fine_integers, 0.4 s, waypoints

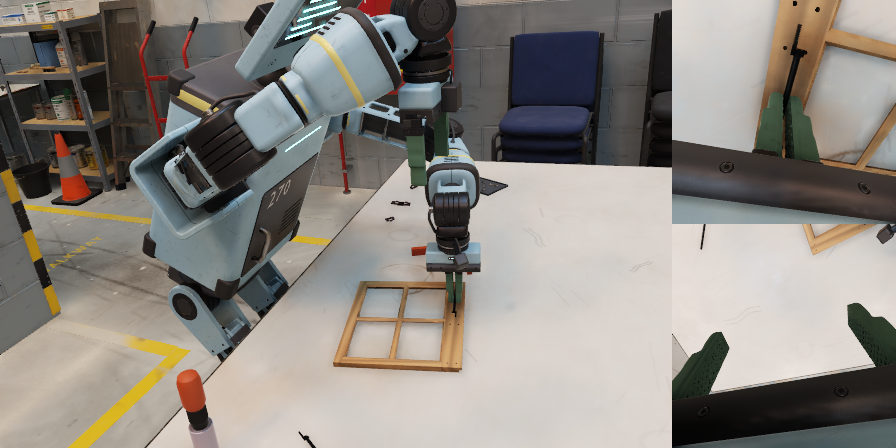R 529 -291 452, 0 0 -100, 0 100 0, 110. L 476 6 33, 0 0 -100, -98 -20 0, 5. Base. Camera 775 -1096 755, -41 81 -42, 91 41 -11
52852,-29100,45207,-30,31389,71,11000,47615,561,3270,-24345,19832,42,474,0,0,0

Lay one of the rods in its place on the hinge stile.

52854,-29105,45201,-30,31390,69,11000,47684,693,2693,-24363,19848,79,478,-21,-4,0
